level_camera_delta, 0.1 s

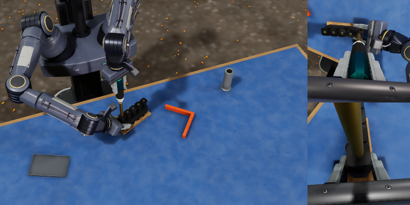R -108 1439 1078, 55 65 52, 69 0 -73, 41. L -116 1210 1071, 1 100 0, -73 1 -68, 30. Base. Camera 1469, 1 77 64, 100 -1 0

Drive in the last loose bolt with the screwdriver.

R500500500500500500490 L500505499500500500470 B500500500
